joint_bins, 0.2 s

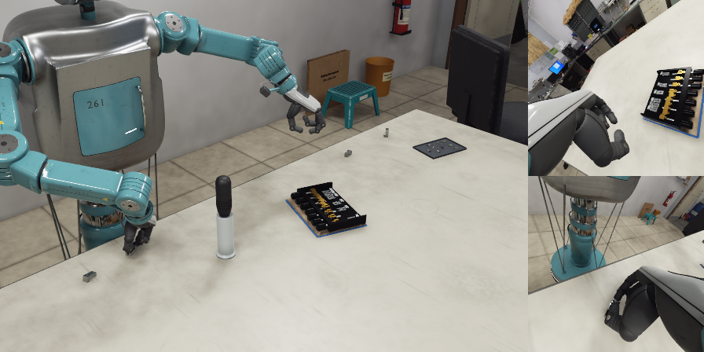R joints 75 25 -83 70 96 -84 -71, 469 -147 8, -10 -32 -94, -47 85 -24, 0, tips 18 37 105, 19 58 107, 6 45 63. L joints 51 66 -39 118 40 -95 76, 501 401 161, 0 0 -100, -77 -64 0, 7, tips 18 -32 106, 18 -63 108, 6 -44 75. Torso joints 254. Base. Camera 1511 -653 823, -66 58 -48, 66 75 0

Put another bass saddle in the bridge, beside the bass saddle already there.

142 135 128 142 138 120 139 1 128 128 128 128 127 128 128 128 128 128 128 128 128 128 128 128 18 128 128 128 128 128 128 128 128 128 129 128 128 128
